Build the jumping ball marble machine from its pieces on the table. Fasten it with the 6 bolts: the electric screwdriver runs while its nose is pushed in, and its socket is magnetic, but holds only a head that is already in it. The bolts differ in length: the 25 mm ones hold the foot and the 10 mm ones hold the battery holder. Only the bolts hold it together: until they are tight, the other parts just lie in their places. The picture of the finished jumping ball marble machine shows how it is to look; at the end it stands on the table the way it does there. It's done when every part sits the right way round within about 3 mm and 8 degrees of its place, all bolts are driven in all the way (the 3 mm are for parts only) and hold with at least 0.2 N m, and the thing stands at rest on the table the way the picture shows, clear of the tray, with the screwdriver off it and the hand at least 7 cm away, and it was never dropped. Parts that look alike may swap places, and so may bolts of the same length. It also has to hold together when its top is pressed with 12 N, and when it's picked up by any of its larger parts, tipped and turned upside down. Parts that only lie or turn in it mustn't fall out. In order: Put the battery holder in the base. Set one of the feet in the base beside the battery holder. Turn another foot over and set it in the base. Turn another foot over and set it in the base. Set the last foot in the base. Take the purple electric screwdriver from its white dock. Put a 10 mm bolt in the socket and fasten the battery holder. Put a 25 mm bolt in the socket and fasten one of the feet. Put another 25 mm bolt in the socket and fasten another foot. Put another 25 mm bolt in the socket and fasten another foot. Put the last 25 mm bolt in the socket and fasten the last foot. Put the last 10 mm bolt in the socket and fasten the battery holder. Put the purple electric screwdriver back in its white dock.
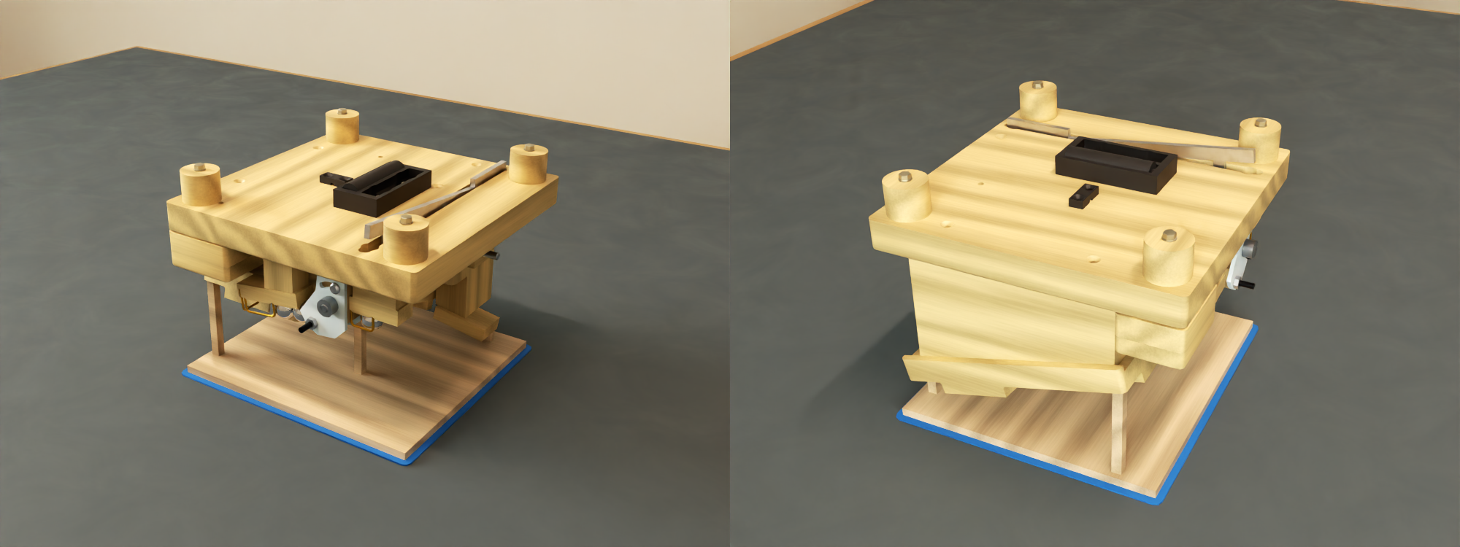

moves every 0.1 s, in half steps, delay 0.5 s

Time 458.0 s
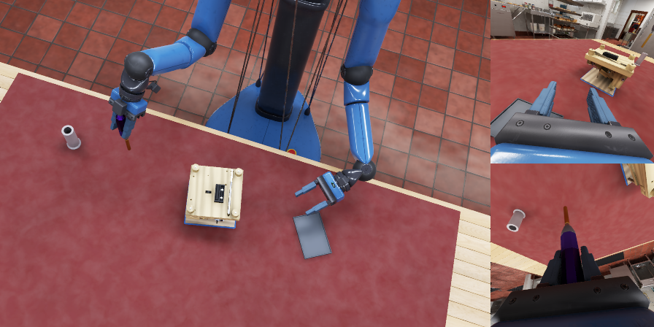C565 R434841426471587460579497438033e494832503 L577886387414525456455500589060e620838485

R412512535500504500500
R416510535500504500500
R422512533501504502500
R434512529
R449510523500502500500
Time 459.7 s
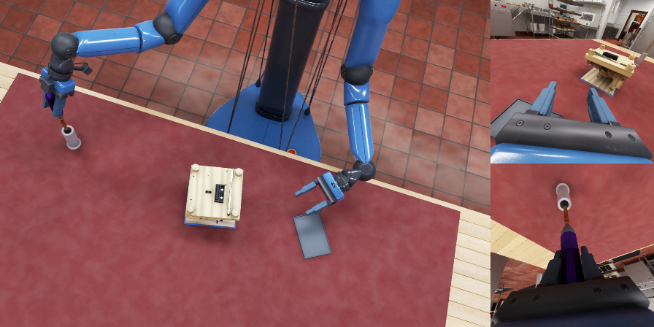C565 R383851447469587462574497433033e468822506 L577886387414525456455500589060e620838485

R501502502
R502510503
R502524503
R502538503
R502546503
R501550502
R501550502
R504546502
R502542503
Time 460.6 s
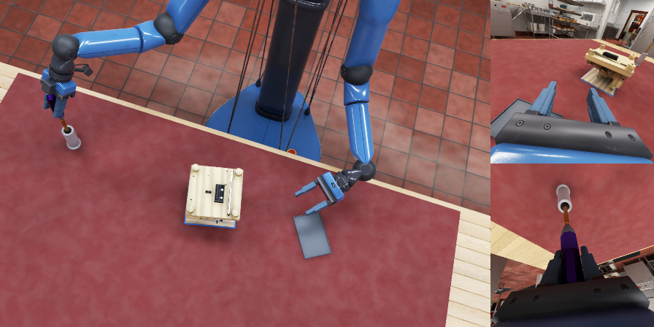C565 R383854447469587462574497433033e469823507 L577886387414525456455500589060e620838485

R501538502
R501530502
R501524502
R500516500
R500510500
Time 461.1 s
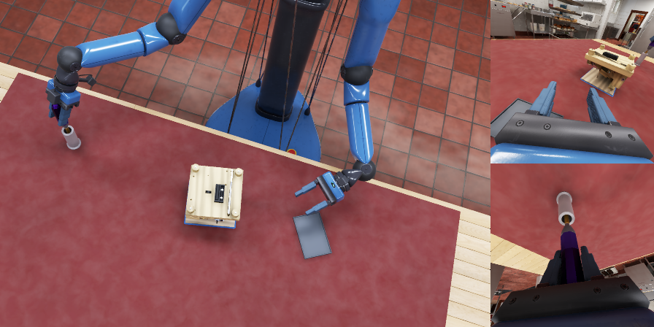C565 R383869447469587462574497433033e471825508 L577886387414525456455500589060e620838485

R501504502
hold
hold
hold
hold
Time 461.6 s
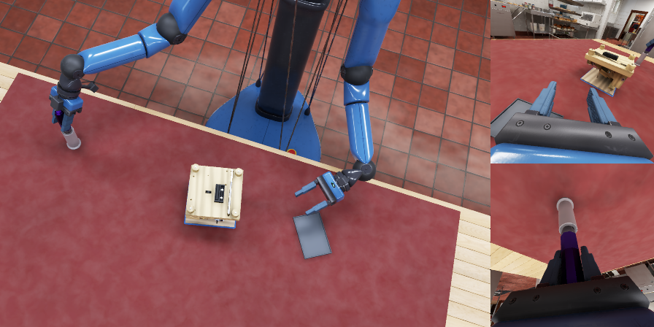C565 R383877447469587461574497433033e471825508 L577886387414525456455500589060e620838485

hold
hold
hold
R501500502500500500526
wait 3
R501500502
hold
R501500502
R508496509
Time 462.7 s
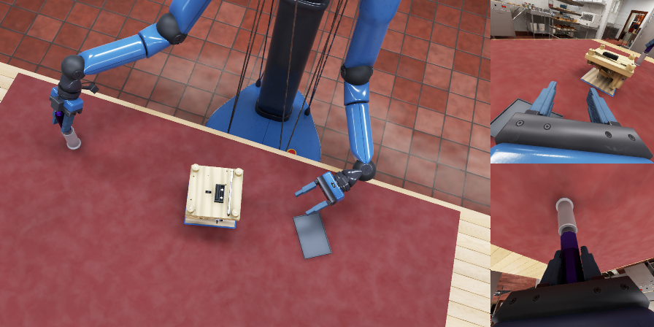C565 R383878447468586461574497433033e471825508 L577886387414525456455500589060e620838485

R515490519
R525484532
R532476539
R536472542
R536470542
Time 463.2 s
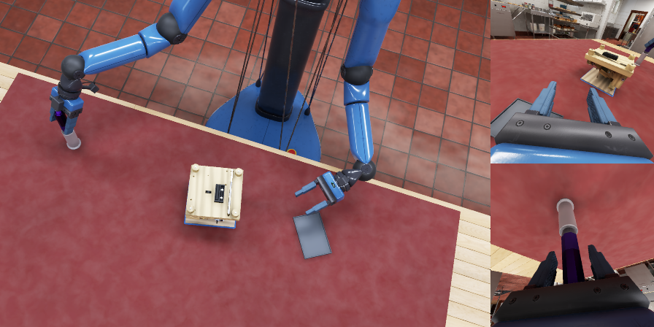C565 R383878448468587461574497433059e472825508 L577886387414525456455500589060e620838485

R535470540
R532468539
R531468538
R526472533
R519480521
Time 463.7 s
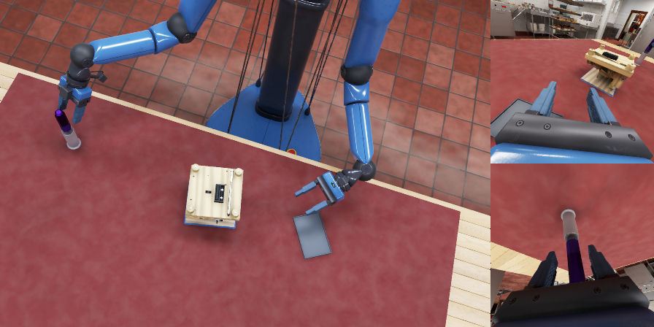C565 R390873456468587461574497433059e480831514 L577886388414525456455500589060e620838485

R511488512
hold
hold
hold
hold
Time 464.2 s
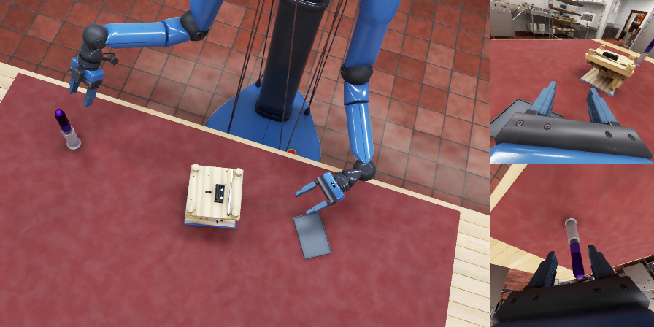C565 R399865467468587461574497433059e488835520 L577886387414525456455500589060e620838485

hold
hold
R500498500
hold
hold
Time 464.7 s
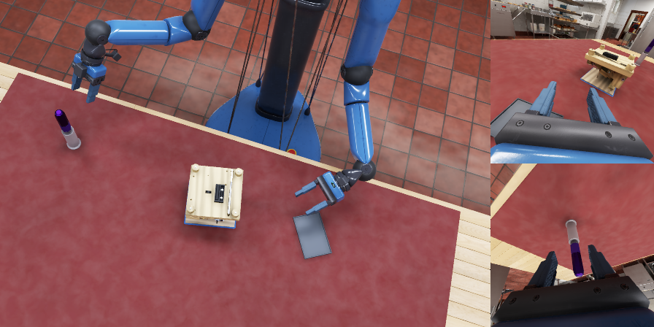C565 R400863469469587461574497433059e489835521 L577886387414525456455500589060e620838485

hold
hold
hold
hold
hold
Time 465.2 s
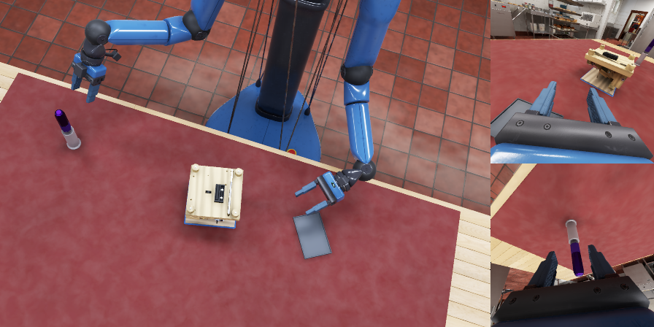C565 R400863469469587461574497433059e489835521 L577886387414525456455500589060e620838485

hold
hold
hold
hold
hold
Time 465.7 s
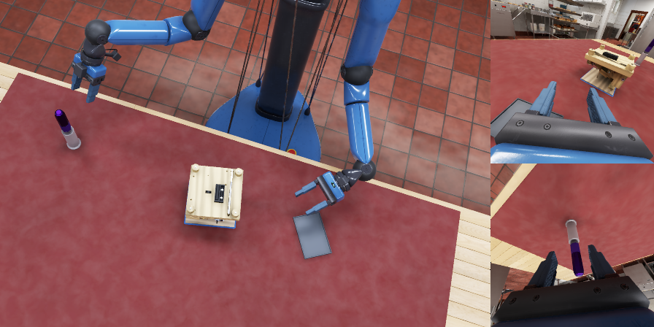C565 R400863469469587461574497433059e489835521 L577886387414525456455500589060e620838485

done
